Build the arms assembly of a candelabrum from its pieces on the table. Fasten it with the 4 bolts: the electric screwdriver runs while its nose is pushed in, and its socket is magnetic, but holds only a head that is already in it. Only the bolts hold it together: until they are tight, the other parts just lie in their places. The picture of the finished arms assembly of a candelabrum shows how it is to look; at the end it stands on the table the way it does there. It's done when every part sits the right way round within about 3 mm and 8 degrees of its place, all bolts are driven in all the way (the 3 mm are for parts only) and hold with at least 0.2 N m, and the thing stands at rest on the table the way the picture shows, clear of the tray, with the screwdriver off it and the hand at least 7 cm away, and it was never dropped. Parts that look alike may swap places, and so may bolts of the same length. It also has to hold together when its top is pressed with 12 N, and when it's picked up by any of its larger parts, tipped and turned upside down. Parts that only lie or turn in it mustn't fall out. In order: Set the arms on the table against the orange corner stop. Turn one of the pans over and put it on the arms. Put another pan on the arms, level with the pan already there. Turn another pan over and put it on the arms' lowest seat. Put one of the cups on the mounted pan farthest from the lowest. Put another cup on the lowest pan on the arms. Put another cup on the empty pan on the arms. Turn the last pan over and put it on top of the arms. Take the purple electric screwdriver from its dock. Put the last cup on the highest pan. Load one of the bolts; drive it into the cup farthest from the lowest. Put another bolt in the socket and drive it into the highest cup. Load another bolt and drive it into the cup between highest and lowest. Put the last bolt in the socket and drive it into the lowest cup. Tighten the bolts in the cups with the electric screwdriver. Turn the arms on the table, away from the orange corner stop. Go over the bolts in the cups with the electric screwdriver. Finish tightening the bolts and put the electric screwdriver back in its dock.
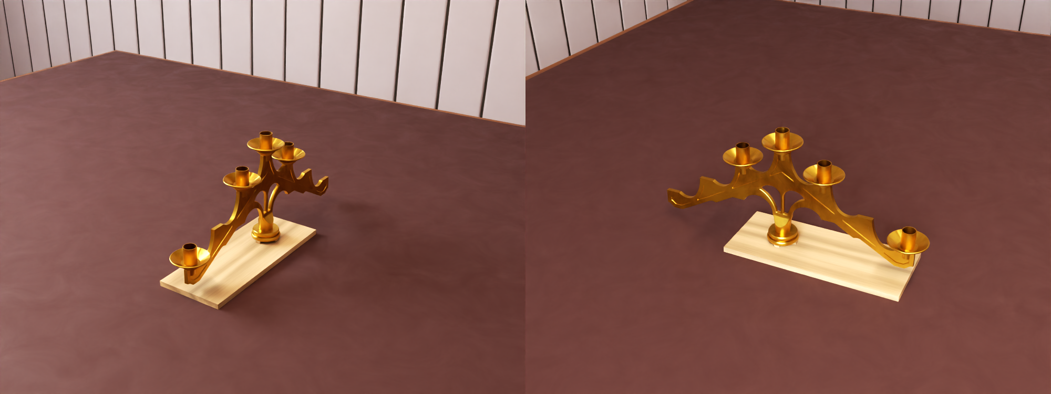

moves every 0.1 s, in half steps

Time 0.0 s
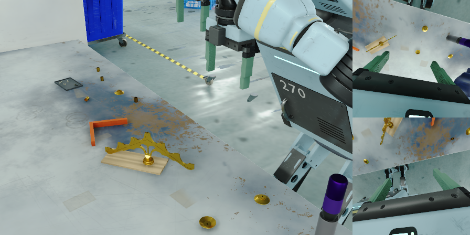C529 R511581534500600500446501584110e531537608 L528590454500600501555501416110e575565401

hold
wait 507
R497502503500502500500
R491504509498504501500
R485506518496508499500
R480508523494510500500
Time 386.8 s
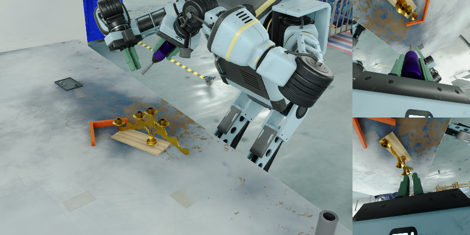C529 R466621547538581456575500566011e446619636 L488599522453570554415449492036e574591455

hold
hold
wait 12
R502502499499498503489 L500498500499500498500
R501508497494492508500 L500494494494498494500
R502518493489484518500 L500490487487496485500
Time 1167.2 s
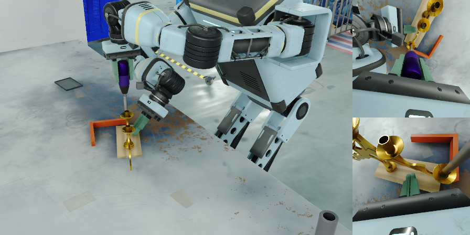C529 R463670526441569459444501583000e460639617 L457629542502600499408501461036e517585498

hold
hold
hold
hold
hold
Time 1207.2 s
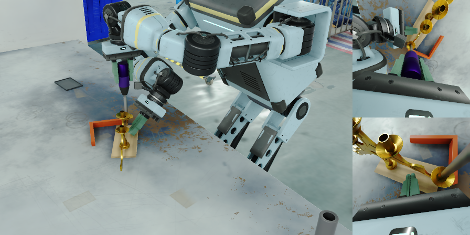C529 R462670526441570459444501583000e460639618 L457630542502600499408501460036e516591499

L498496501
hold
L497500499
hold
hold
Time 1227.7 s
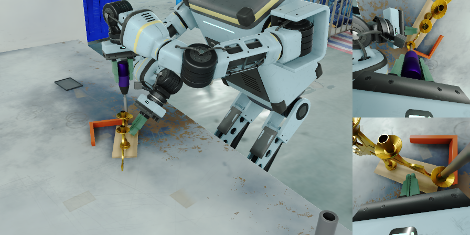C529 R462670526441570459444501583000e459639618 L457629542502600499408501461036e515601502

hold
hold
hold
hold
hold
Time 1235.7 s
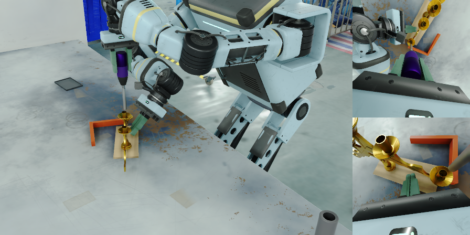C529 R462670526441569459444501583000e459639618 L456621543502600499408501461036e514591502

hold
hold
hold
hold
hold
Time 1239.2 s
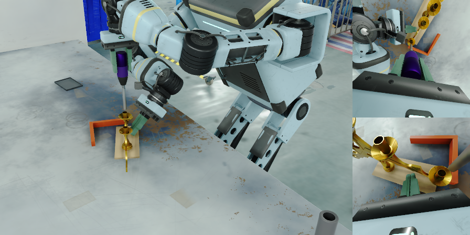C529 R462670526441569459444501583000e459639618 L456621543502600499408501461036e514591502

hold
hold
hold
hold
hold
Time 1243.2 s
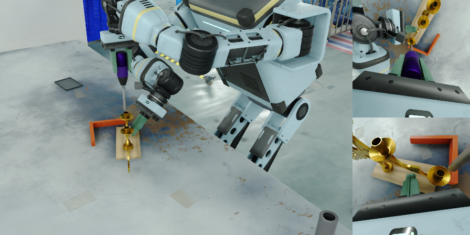C529 R462670526441569459444501583000e459639618 L456621543502600499408501461036e514591502

hold
hold
hold
hold
hold
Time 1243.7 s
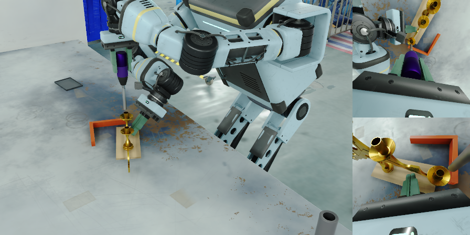C529 R462670526441569459444501583000e459639618 L456621543502600499408501461036e514591502

hold
hold
hold
hold
hold
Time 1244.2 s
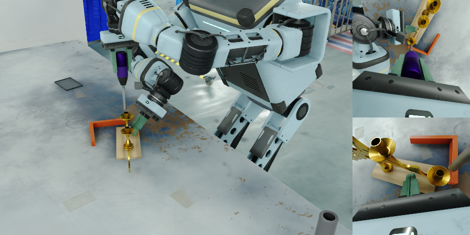C529 R462670526441569459444501583000e459639618 L456621543502600499408501461036e514591502

hold
hold
hold
hold
hold
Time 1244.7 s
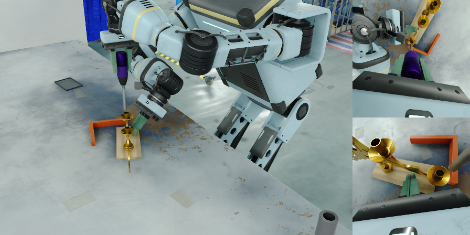C529 R462670526441569459444501583000e459639618 L456621543502600499408501461036e514591502

hold
hold
hold
hold
hold
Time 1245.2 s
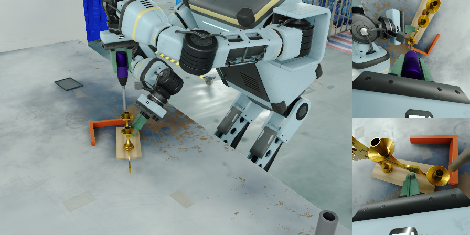C529 R462670526441569459444501583000e459639618 L456621543502600499408501461036e514591502

hold
hold
hold
hold
hold
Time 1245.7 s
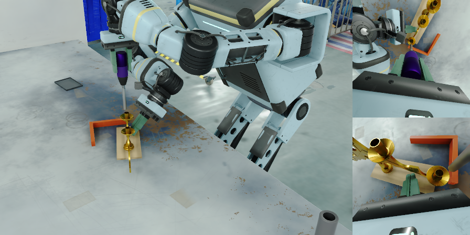C529 R462670526441569459444501583000e459639618 L456621543502600499408501461036e514591502

hold
hold
hold
hold
hold
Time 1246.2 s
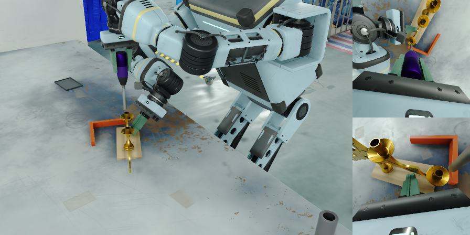C529 R462670526441569459444501583000e459639618 L456621543502600499408501461036e514591502

hold
hold
hold
hold
hold
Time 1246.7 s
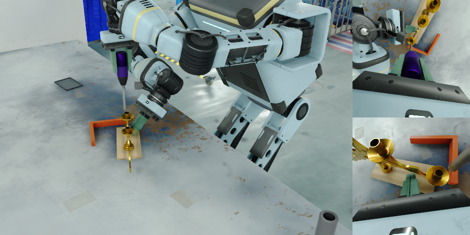C529 R462670526441569459444501583000e459639618 L456621543502600499408501461036e514591502

hold
hold
hold
hold
hold
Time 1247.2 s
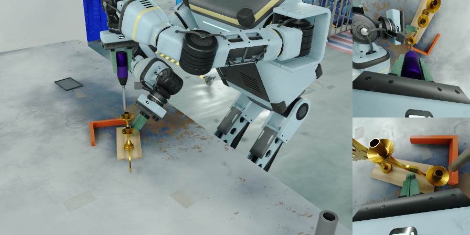C529 R462670526441569459444501583000e459639618 L456621543502600499408501461036e514591502

hold
hold
hold
hold
hold
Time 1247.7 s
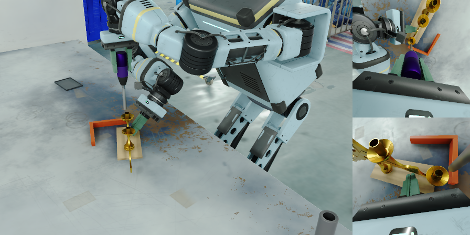C529 R462670526441569459444501583000e459639618 L456621543502600499408501461036e514591502

hold
hold
hold
hold
hold
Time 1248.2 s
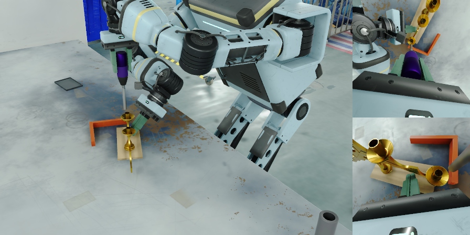C529 R462670526441569459444501583000e459639618 L456621543502600499408501461036e514591502

hold
hold
hold
hold
hold
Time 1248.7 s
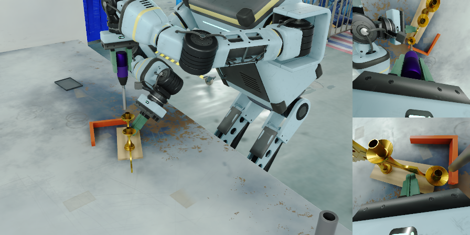C529 R462670526441569459444501583000e459639618 L456621543502600499408501461036e514591502

hold
hold
hold
hold
hold
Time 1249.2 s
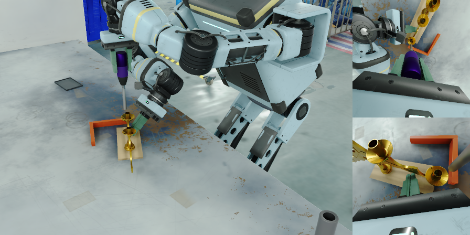C529 R462670526441569459444501583000e459639618 L456621543502600499408501461036e514591502

hold
hold
hold
hold
hold
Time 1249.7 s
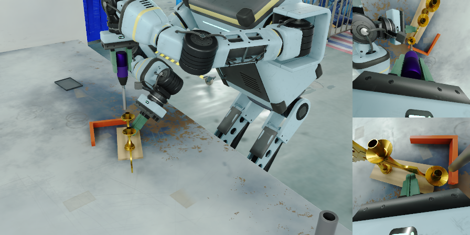C529 R462670526441569459444501583000e459639618 L456621543502600499408501461036e514591502

hold
hold
hold
hold
hold
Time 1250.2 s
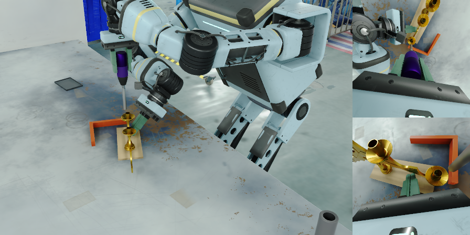C529 R462670526441569459444501583000e459639618 L456621543502600499408501461036e514591502

hold
hold
hold
hold
hold
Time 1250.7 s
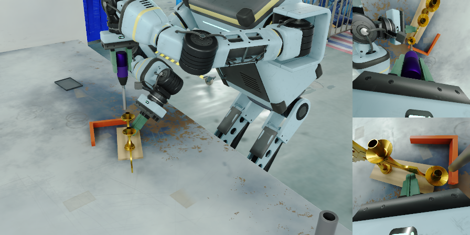C529 R462670526441569459444501583000e459639618 L456621543502600499408501461036e514591502

hold
hold
hold
hold
hold
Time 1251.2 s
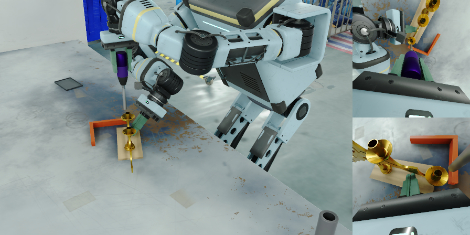C529 R462670526441569459444501583000e459639618 L456621543502600499408501461036e514591502

hold
hold
hold
hold
hold
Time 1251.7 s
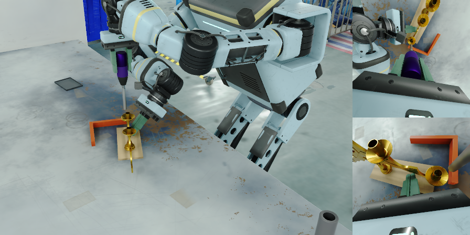C529 R462670526441569459444501583000e459639618 L456621543502600499408501461036e514591502

hold
hold
hold
hold
hold
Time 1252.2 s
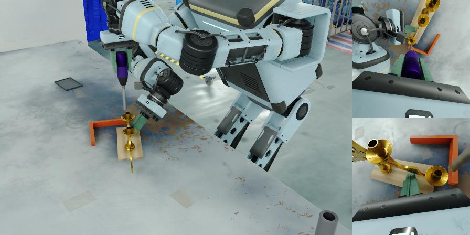C529 R462670526441569459444501583000e459639618 L456621543502600499408501461036e514591502

hold
hold
hold
hold
hold
